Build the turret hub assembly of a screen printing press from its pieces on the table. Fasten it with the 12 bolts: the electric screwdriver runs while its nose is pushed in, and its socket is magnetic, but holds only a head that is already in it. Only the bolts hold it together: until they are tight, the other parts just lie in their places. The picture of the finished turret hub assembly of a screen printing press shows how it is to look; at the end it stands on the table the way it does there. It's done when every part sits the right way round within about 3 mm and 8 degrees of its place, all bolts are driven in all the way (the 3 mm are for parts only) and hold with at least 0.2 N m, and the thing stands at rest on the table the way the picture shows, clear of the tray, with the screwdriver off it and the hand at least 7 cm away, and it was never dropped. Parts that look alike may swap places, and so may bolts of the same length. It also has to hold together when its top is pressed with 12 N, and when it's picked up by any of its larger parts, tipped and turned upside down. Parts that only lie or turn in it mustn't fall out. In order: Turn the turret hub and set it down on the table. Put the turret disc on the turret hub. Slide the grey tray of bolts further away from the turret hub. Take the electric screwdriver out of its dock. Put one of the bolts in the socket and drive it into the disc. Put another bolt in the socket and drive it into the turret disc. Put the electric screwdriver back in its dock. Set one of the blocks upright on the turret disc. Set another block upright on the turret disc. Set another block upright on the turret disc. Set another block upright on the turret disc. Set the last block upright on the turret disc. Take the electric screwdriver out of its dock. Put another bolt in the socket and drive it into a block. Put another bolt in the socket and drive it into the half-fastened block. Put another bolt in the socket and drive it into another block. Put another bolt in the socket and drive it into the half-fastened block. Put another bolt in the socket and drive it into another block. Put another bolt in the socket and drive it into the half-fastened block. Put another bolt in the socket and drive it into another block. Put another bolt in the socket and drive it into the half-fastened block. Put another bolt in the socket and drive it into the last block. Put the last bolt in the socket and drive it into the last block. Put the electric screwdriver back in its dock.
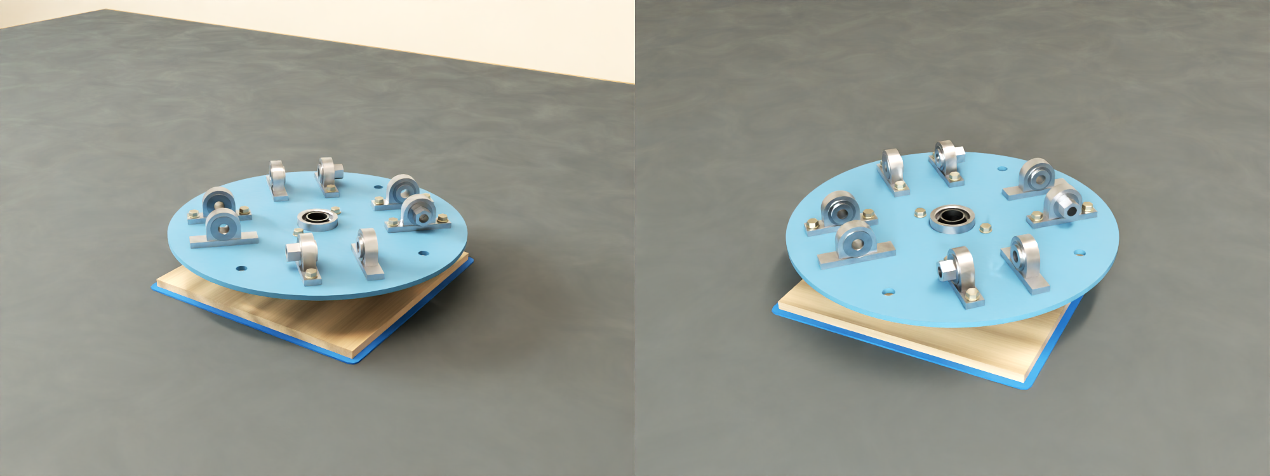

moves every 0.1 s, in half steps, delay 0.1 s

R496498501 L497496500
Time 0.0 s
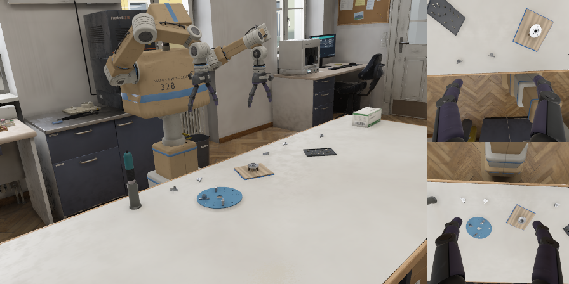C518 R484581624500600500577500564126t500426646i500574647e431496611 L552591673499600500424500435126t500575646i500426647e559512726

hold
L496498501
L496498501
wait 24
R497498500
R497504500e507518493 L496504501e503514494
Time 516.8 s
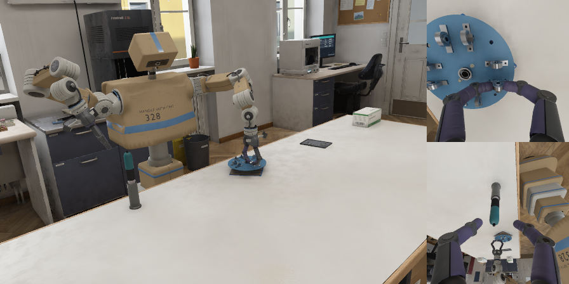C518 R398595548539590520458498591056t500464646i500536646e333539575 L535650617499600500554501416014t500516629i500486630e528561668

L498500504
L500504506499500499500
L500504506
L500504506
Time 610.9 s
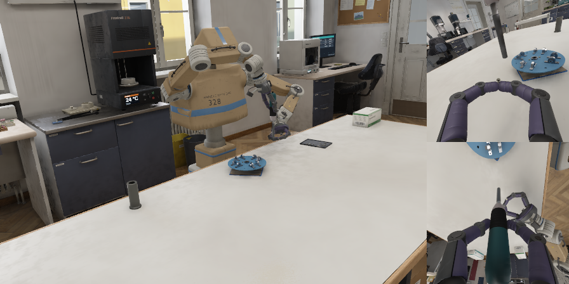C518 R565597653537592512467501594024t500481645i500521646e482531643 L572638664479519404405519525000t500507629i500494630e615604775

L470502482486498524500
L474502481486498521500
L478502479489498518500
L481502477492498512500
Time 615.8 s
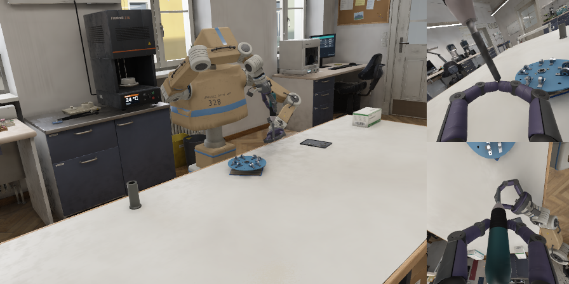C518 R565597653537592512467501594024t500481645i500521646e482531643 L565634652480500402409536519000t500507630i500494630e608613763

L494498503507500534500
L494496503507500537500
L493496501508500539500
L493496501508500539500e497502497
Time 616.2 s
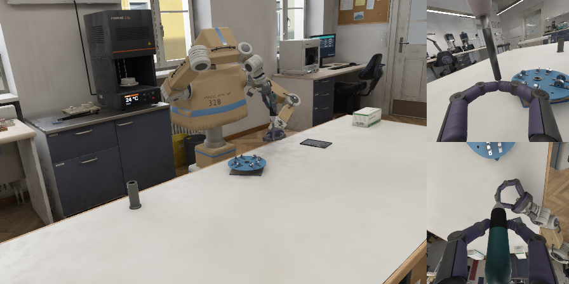C518 R565597653537592512467501594024t500481645i500521646e482531643 L565634652480500402403513520000t500507630i500494630e607615764

L493496501507500531500
L494496503505500523500
L496498501501500507500
L500496500496500484500
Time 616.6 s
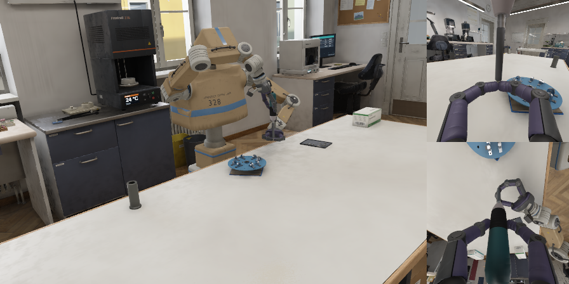C518 R565597653537592512467501594024t500481645i500521646e482531643 L564634653480500402403488520000t500507630i500494630e607615765

L500494500495500477500
L499492501
L497492503i500504498
hold
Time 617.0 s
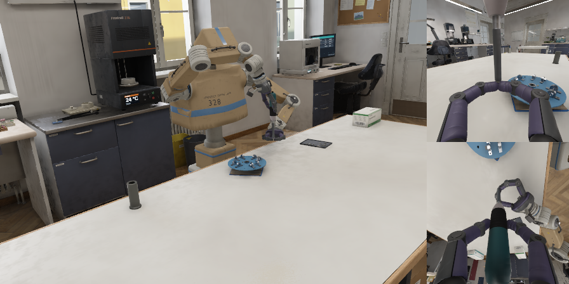C518 R565597653537592512467501594024t500481645i500521646e482531643 L564634653480500402402498520000t500507630i500494630e607615764

L497494500
hold
L497494500
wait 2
Lt500497498
L497496500t500494496i500509495
L497498500t500491494i500513492
Li500513491
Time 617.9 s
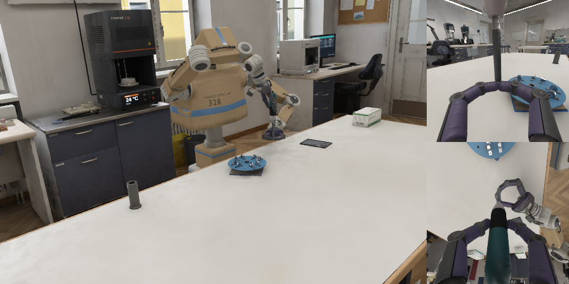C518 R565596653537592512467501594024t500481645i500521646e481531643 L564633653480500402402498520000t500507630i500494630e607615764

L499498501i500514491
hold
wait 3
R497496503500516500500
R497496503500534500500
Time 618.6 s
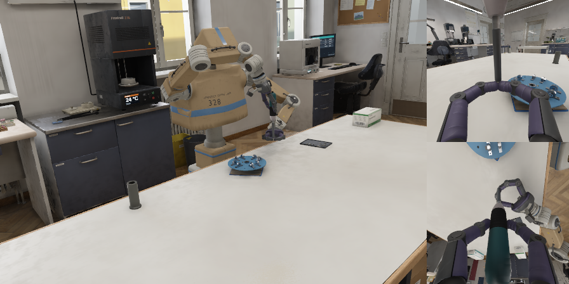C518 R565597653537592512467501594024t500481645i500521646e482531643 L564633653480500402402498520000t500507630i500494630e607615764

R497498503499542499500
R497498503499544499500
R497496503500544500500
R499496501500544500500
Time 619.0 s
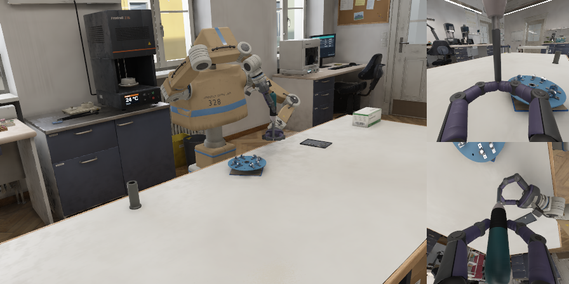C518 R565597653539592501495501600024t500481645i500521646e482531644 L564633653480500402402498520000t500507630i500494630e607615764

R499496501500542500500
R499496501500542500500
R497496503500528500500
R496496501500508500500
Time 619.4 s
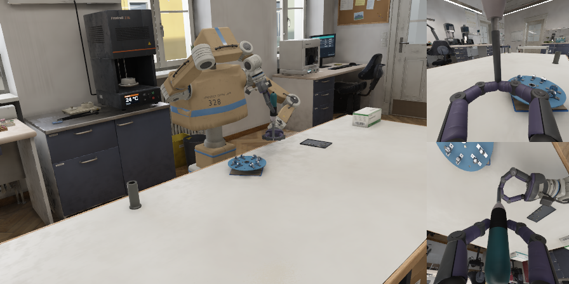C518 R565597653537592489527501596024t500481645i500521646e486530648 L564633653480500402402498520000t500507630i500494630e607615764

R496496498499484499500 L497498500
R496496498499464499500
R494496500500456500500
R494494500500454500500
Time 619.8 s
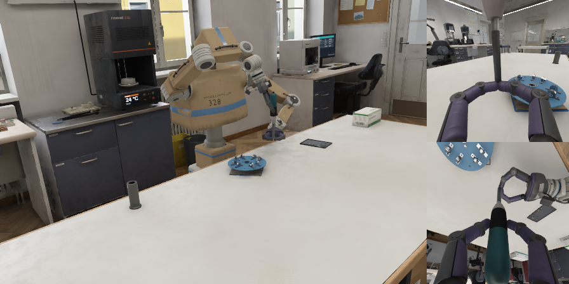C518 R565597653538592491519501598024t500481645i500521646e485530647 L564633652480500402402498520000t500507630i500494630e607615764

R497494500501454499500
R497496500501456499500e490502490
R496496498500456500500
R496494498500456500500
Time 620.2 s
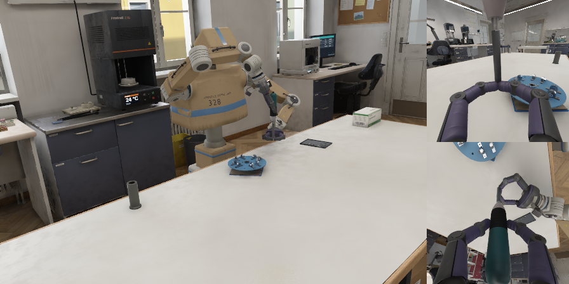C518 R565597653539592505485501599024t500481645i500521646e482531643 L564634652480500402402498520000t500507630i500494630e607615764

R497494500500456500500
R497496500500456500500
R496496498499456499500
R496496498499456499500
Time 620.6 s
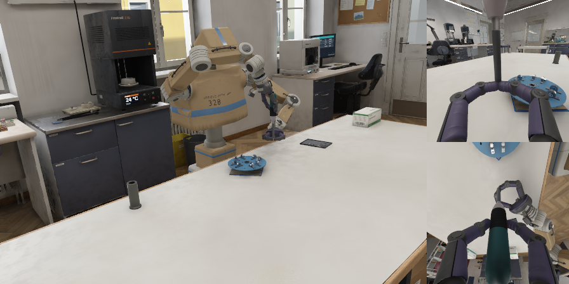C518 R565597653535592518454500589024t500481645i500521646e483532643 L564633652480500402402498520000t500507630i500494630e607615764

R496496498500472500500
hold
hold
hold
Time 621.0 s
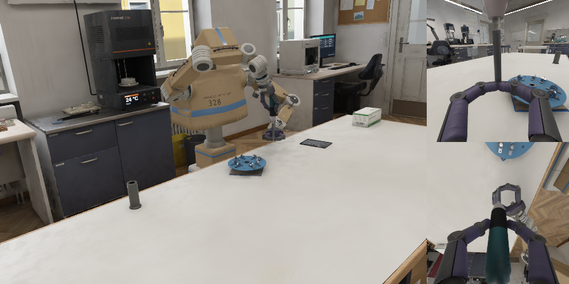C518 R565597653530592525436501577024t500481645i500521646e484532645 L564633653480500402402498520000t500507630i500494630e607615764

hold
Li500512492
Lt500494496i500509494
Lt500496497i500506496
L497498500t500497498i500505497
L499502501t500498498i500503498
L499504501t500498499
L499506501i500502499
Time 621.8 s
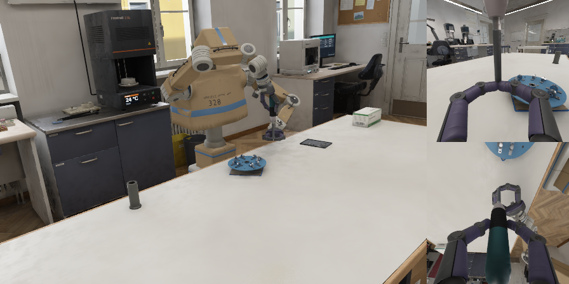C518 R565597653530592524436501577024t500481645i500521646e484532645 L564634653480500402402498520000t500507630i500494630e607615764

R496494501 L496508501t500499500i500501500
L496510501t500499499
R496494501 L497508500i500501499
L497508500
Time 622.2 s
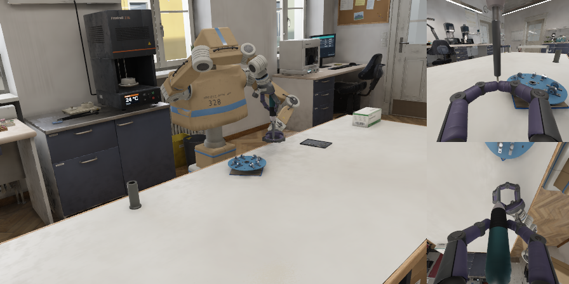C518 R565597653530592524436501577024t500481645i500521646e484532645 L564636653480500402402498520000t500506630i500494631e606616764

L496506501
L496506501i500501500
hold
hold
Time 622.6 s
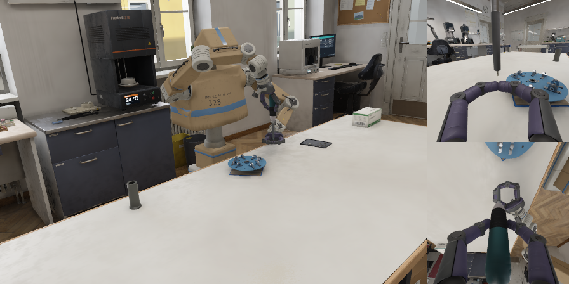C518 R565597653530592524436501577024t500481645i500521646e484532645 L564638653480500402402498520000t500506629i500495630e605617764

hold
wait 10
Ri500460477 L499498501
R489494494501502499500 L498494513t500503501i500497500
R477492484501506499500 L495490530499502499500t500512502i500487501
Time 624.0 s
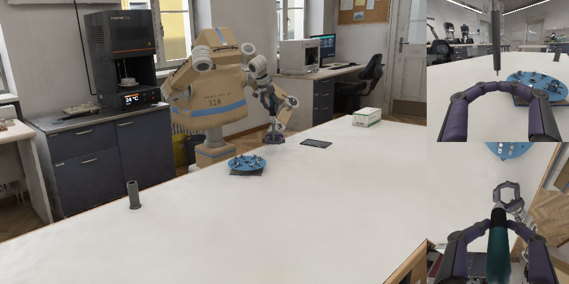C518 R565597653530592524436501577024t500481645i500521646e484532645 L564638653480500402402498520000t500506629i500495631e605617764

R463498469500510500500 L476480509499508499500t500521501i500478501e509486495
R451508456500514500500 L452468468500512500500t500520501i500479500
R443516444501516501500 L433456439500516500500t500513500
R439516440501518501500 L426454432500518500500
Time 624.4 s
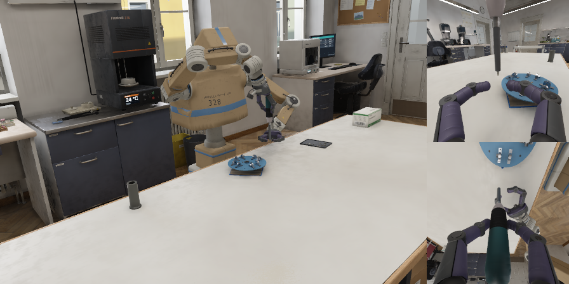C518 R558597647532592522442501581024t500481645i500521646e477532638 L559635653475500403403499525032t500526631i500477631e606615763

R441514445500518500500 L433458439501516499500e483480426
R441514448500518500500 L436458445501514499500
R444512451501516501500 L444464454500512500500t500499499
R445512453501514501500 L452470460500510500500
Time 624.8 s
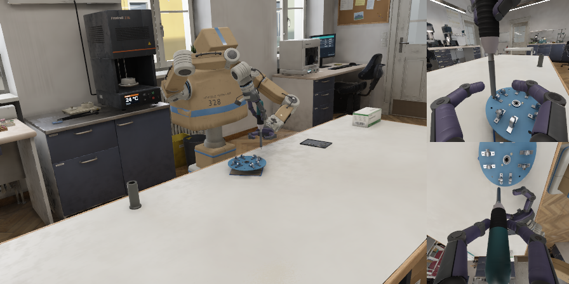C518 R546602634535592519453500588024t500481645i500521646e464534630 L544626639464500407407499536044t500531631i500470631e602612747

R451510458500514500500e457508483 L463478463500508500500e479484454
R460508466500512500500 L473488468
R469508472501510501500 L483492475
R478510479501508501500 L491496484
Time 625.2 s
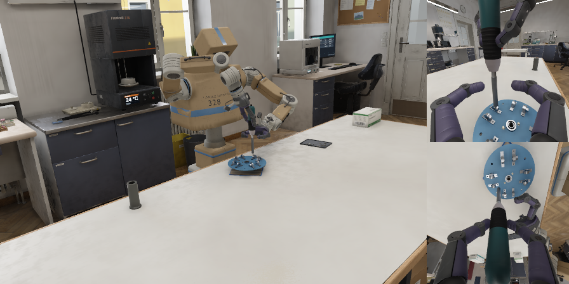C518 R536605624537592516463499593024t500481645i500521646e454536625 L536622630458500409409499542043t500530630i500470631e597610738

R486510488 L496498493
R493508498
R498504504
hold
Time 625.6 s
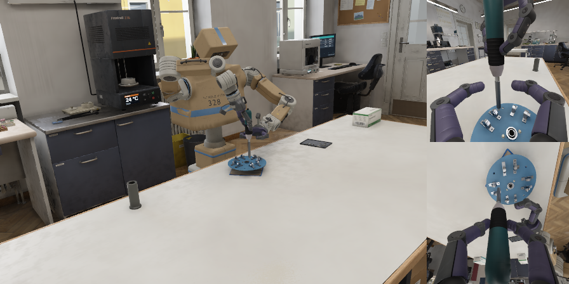C518 R532608620537592515466498594024t500481645i500521646e451538624 L534622627458500409409499542043t500530630i500470631e595610736

hold
hold
hold
hold
hold
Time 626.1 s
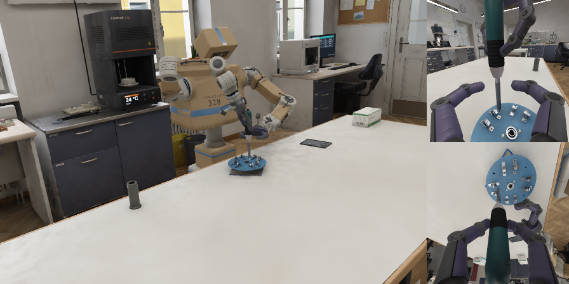C518 R533608620537592515466498594024t500481645i500521646e451538624 L534622627458500409409499542043t500530630i500470631e595610736

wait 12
R500498503
R500506500497500500500
R501512499
R500510500
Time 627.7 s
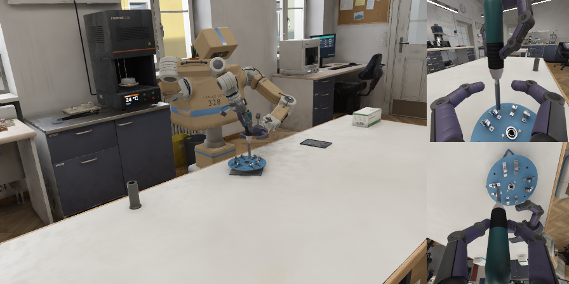C518 R533610620537592514466499594024t500481645i500521646e451539623 L534622627458500409409499542043t500530630i500470631e595610736

R500510503
R500510503
R500508503
R498506504
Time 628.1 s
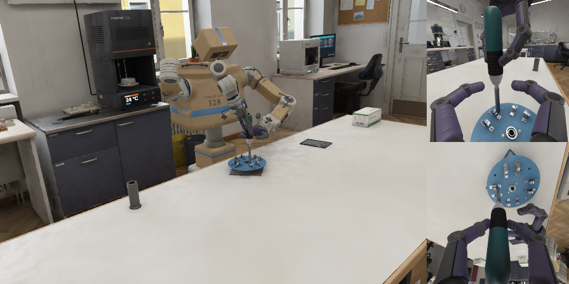C518 R533613620537592514466500594024t500481645i500521646e452541622 L534622627458500409409499542043t500530630i500470631e595610736

R498504504
hold
hold
hold
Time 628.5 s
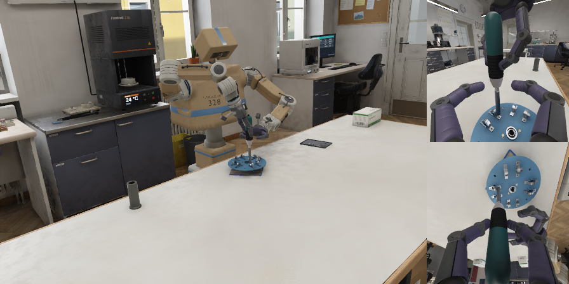C518 R533614620537592514466499594024t500481645i500521646e452541622 L534622627458500409409499542043t500530630i500470631e595610736

hold
hold
hold
hold
hold
hold
hold
hold
hold
hold
hold
hold
hold
R498496504
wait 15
R498496504
R496502504
R496504504
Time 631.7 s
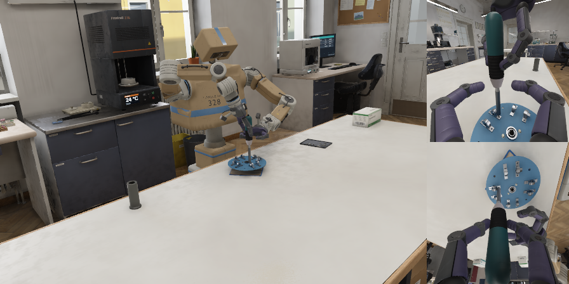C518 R533615620537592514466500594024t500481645i500521646e451542622 L534622627458500409409499542043t500530630i500470631e595610736

L500496503
hold
hold
R498496504
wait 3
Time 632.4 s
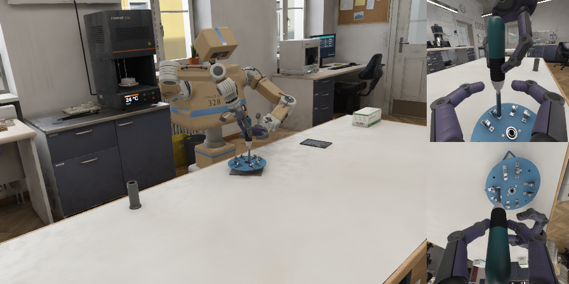C518 R532616620537592514466500594024t500481645i500521646e451542622 L534621627458500409409499542043t500530630i500470631e595610736

hold
L497496497
L491496484
L487494474
R500496503 L486494470
L488496473
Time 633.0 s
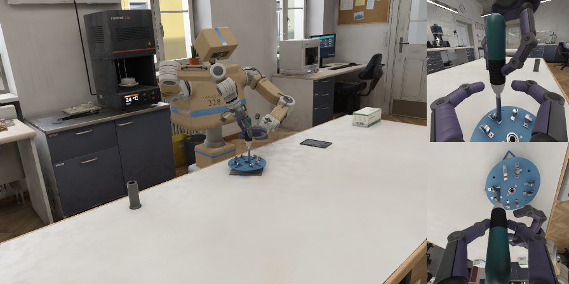C518 R532616620537592514466500594024t500481645i500521646e451542622 L533621624458500409409499542043t500530630i500470631e593610733

L491496481
L495494491
L499496499
hold
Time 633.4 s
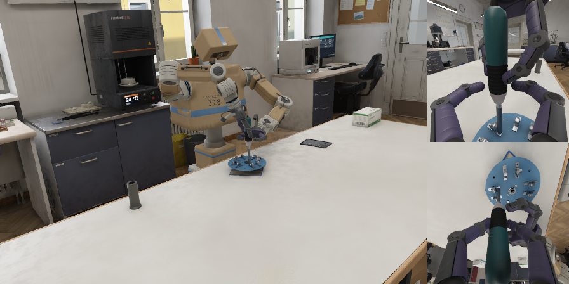C518 R532616620537592514466499594024t500481645i500521646e451542622 L531621619458500409409499542043t500530630i500470631e589610729

hold
L500496503t500494500i500505500
hold
Lt500495500i500505500
Lt500497500i500505500
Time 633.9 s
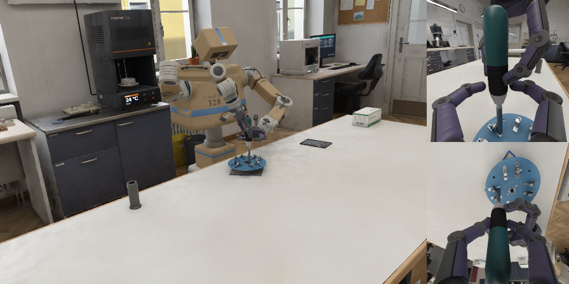C518 R532616620537592514466500594024t500481645i500521646e451542622 L531621619458500409409499542036t500526630i500474631e589610729

Li500505500
Lt500503500i500505500
Li500502500
Lt500495497i500509495
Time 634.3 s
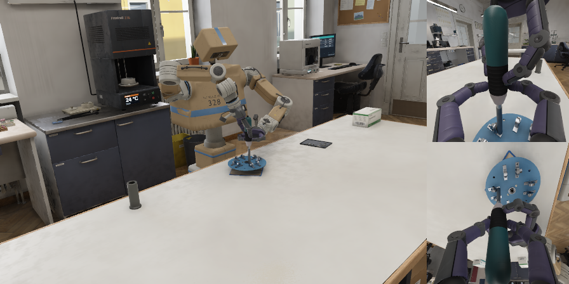C518 R532616620537592514466500594024t500481645i500521646e451542622 L531621619458500409409499542029t500524630i500478631e589610729

Lt500486493i500518489
Lt500482490i500525483
R500496503499502501500 Lt500484492i500524485
Lt500484493i500526485
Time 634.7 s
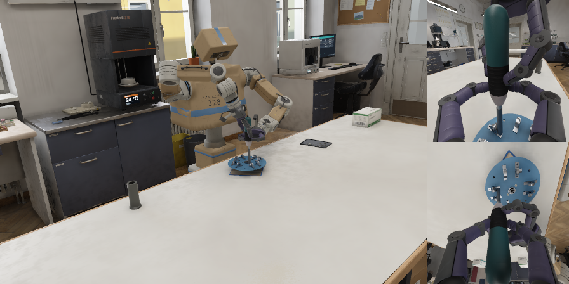C518 R532616620537592514466499594024t500481645i500521646e451542622 L530621618458500409409499542025t500522628i500481629e589610729

hold
Lt500484492
hold
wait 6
R500500503 L498500504
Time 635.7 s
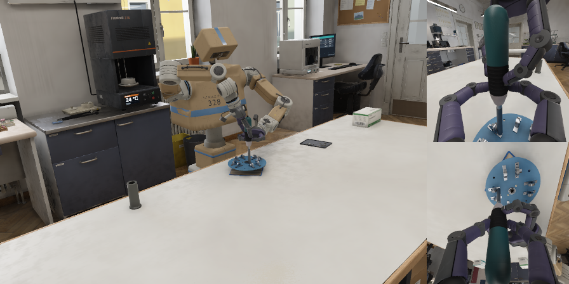C518 R532616620537592513467500594024t500481645i500521646e451542622 L531621619458500409409499542024t500522629i500481630e589610729

R500502503 L498502504
R500504503 L501502504
L501502504i500526484
Rt500527487
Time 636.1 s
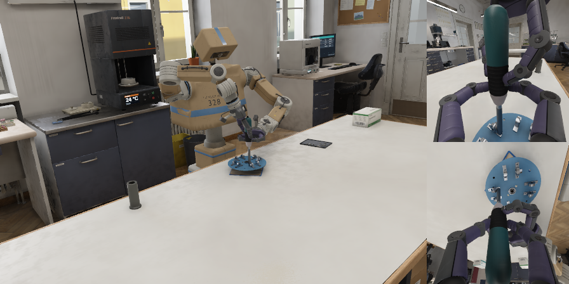C518 R532617620537592513467500594024t500481645i500521646e451542622 L531622619458500409409499542024t500522629i500481630e588610729

Ri500459477
hold
hold
R499500501e506512495 Le490524512
R499502501 L500500503
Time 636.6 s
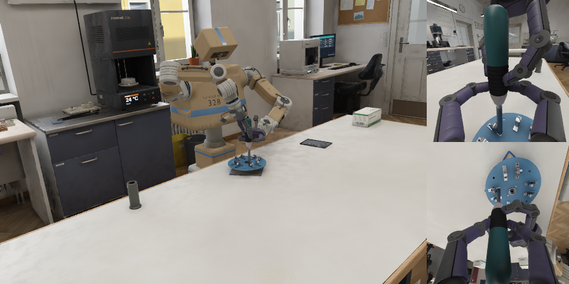C518 R532617620537592513467500594024t500481645i500521646e451543621 L530622619458500409409499542024t500522629i500481630e588610729

R500502503 L501502504
hold
L501500504
hold
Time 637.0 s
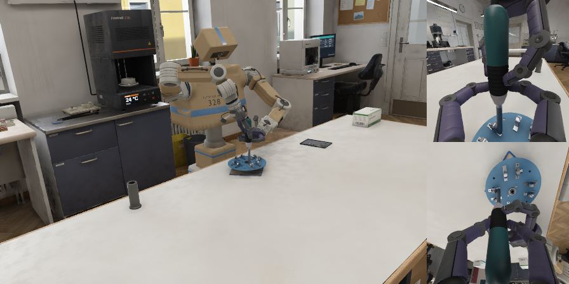C518 R532617620537592513467500594024t500481645i500521646e451544621 L530622619458500409409499542024t500522629i500481630e587614731

hold
L501502504
R500502503
hold
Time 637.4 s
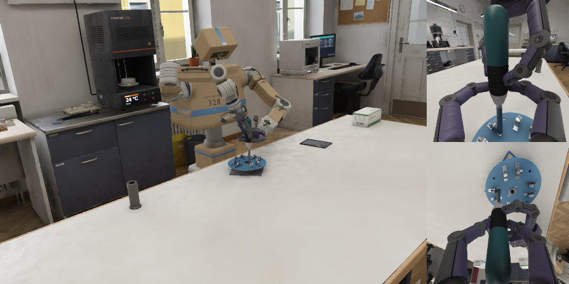C518 R532617620537592513467500594024t500481645i500521646e451544621 L531622619458500409409499542024t500522629i500481630e587614731

hold
hold
hold
L498502504
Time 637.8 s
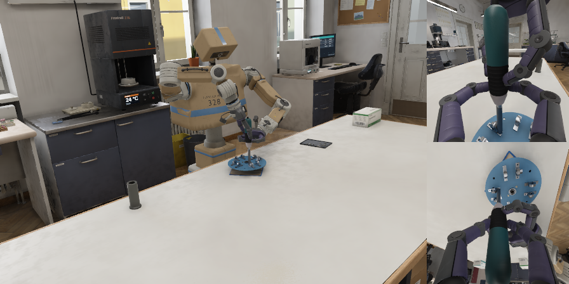C518 R532617620537592513467500594024t500481645i500521646e451544621 L531623619458500409409499542024t500522629i500481630e587614731

hold
R500502503
hold
R500500503 L501500504
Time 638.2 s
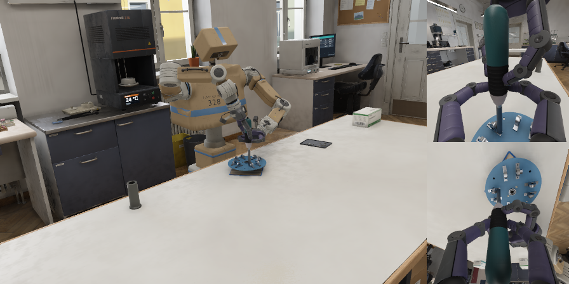C518 R532618620537592513467500594024t500481645i500521646e451544621 L530623619458500409409499542024t500521629i500481630e587614731

R500500503 L501502504
hold
hold
R500500503
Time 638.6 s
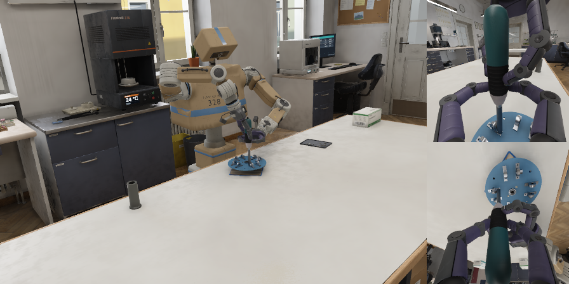C518 R532618620537592513467500594024t500481645i500521646e451544621 L530623619458500409409499542024t500522629i500481630e587614731

R500502503
hold
hold
hold
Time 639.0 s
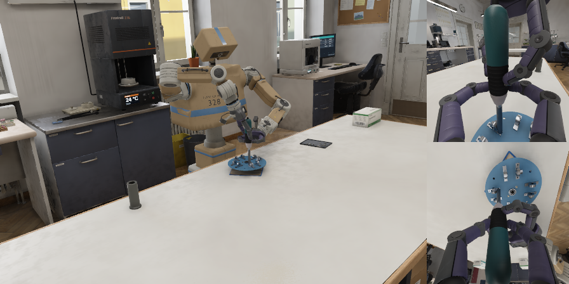C518 R532618620537592513467500594024t500481645i500521646e451544621 L530623619458500409409499542024t500522629i500481630e587614731

L501502504
hold
hold
hold
